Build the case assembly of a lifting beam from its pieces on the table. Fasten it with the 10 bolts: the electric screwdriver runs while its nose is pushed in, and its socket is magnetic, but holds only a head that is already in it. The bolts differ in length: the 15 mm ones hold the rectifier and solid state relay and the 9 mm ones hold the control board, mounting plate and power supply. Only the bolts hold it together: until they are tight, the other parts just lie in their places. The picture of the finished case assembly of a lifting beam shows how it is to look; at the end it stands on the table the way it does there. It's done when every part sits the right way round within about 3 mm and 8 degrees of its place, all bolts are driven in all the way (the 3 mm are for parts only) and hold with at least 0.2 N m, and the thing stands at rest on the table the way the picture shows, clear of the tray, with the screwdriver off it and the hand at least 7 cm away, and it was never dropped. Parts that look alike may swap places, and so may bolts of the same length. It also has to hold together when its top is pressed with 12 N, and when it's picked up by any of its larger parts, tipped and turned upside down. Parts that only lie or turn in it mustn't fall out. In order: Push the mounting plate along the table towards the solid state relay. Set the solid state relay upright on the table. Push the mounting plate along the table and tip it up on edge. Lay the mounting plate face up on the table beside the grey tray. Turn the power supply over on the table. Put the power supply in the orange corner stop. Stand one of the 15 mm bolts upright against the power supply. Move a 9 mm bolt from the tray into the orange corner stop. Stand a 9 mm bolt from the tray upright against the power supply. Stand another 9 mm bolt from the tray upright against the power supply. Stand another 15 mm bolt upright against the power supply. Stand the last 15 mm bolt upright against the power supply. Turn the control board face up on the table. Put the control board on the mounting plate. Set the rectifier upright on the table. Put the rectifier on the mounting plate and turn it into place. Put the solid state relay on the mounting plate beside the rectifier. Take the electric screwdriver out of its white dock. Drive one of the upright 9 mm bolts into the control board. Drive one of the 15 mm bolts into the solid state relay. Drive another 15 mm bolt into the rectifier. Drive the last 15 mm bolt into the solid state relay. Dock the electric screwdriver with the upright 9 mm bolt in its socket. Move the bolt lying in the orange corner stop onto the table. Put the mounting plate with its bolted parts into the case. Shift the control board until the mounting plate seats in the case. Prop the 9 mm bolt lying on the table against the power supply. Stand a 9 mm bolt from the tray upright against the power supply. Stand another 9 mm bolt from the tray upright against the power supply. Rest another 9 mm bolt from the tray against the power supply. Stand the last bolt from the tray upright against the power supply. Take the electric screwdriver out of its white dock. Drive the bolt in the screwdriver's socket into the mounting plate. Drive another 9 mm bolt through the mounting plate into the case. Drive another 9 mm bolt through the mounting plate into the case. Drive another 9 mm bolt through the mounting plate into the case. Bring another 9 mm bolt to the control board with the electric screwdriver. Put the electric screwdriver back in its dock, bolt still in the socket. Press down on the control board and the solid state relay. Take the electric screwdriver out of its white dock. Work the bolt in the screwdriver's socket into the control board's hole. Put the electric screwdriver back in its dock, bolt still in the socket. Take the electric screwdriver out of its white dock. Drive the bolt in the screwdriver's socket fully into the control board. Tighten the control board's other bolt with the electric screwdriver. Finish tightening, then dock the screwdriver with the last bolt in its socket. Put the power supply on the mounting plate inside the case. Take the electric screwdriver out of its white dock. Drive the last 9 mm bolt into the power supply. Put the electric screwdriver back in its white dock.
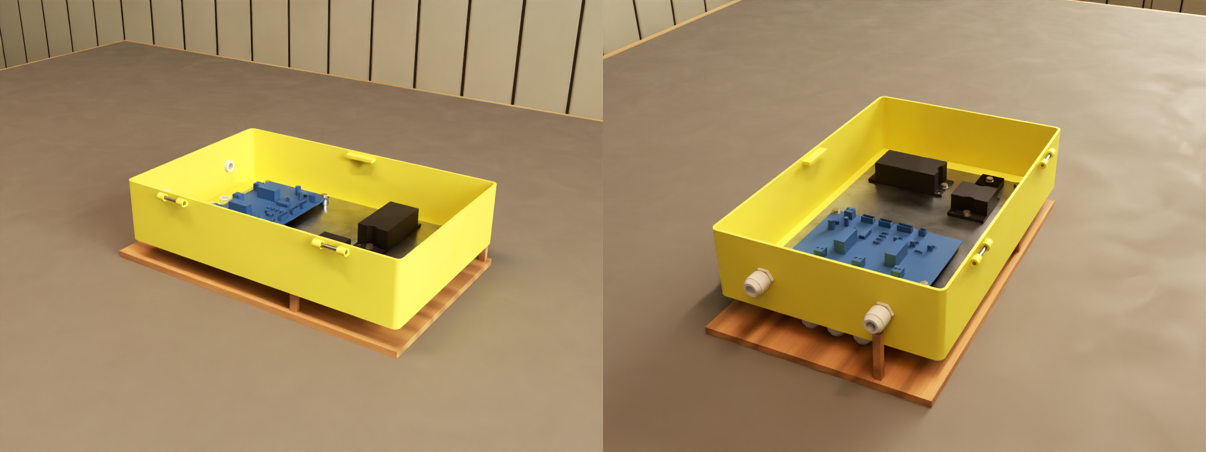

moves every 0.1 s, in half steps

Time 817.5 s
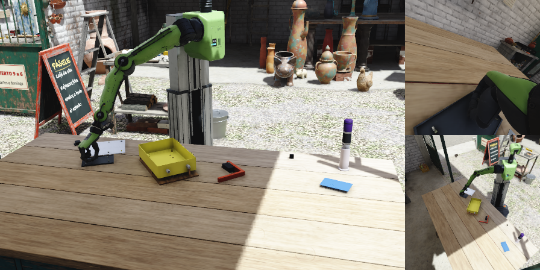C521 R363703696509598485426497432000t518541605i519554607m507544566r490542558e402601762

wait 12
Ri500499500
hold
R500498500
R500492500500500500500t500503498
